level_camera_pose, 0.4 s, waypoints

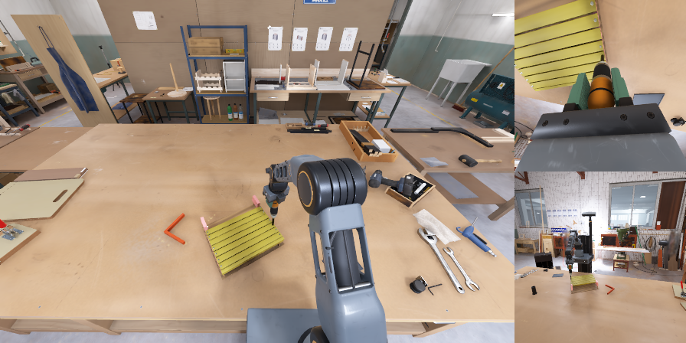R 71 628 542, -7 99 15, 88 -1 47, 35. Base. Camera 1620, 0 64 76, 100 0 0
R518657386493599515588499547035 B500500500

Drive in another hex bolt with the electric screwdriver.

R518657386493599515588499547024
